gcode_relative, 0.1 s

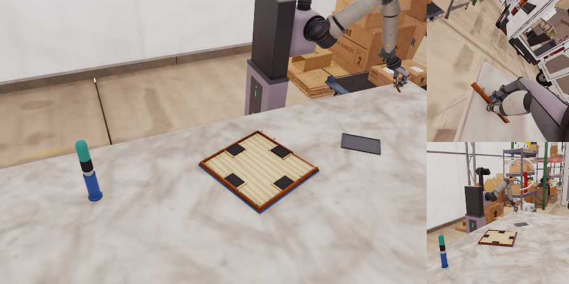R 465 -284 12, 0 1 -100, 90 -44 -1, 3, tips 13 31 106, 20 46 106, 6 46 106, -8 34 55. Base. Camera -943 -1497 914, 27 74 -61, 94 -35 0

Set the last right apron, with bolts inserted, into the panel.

G91 G1 X0.8 Y0.3 Z0.7 A0.0 B0.0 C0.0 S0.0
M100 (thumb) 0.0 1.0 -0.8
M100 (ring) 0.0 0.0 -2.0
